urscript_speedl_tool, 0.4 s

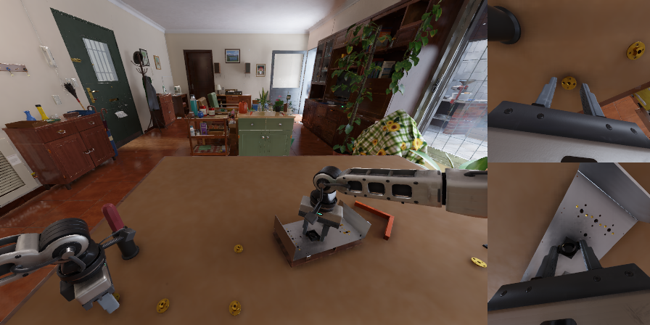R 228 450 364, 0 100 -1, -88 1 47, 43. L -328 474 202, 0 100 0, 72 0 -69, 45. Base. Head -1 27. Camera 501, 0 46 89, 100 0 0

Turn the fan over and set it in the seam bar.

speedl(in_tool([-0.001, 0.000, 0.012, 0.00, 0.00, 0.00]), a=5) # right
rq_move(169) # right
speedl(in_tool([0.000, 0.000, 0.025, 0.00, 0.00, 0.00]), a=5) # left
rq_move(150) # left
set_base([0.000, 0.000, 0.000])
set_head([0.00, 0.00])
